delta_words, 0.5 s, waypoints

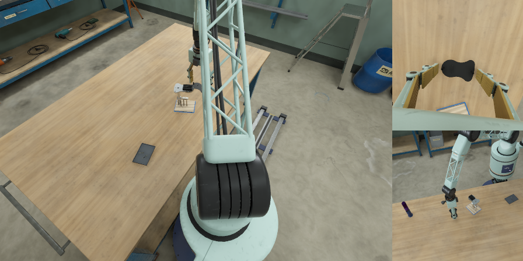R 25 793 953, 0 100 0, 85 0 -53, 124. Base. Camera 825, 0 82 58, 100 0 0

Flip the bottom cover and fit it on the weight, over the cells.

R down 6 tipaway 0 B500500500
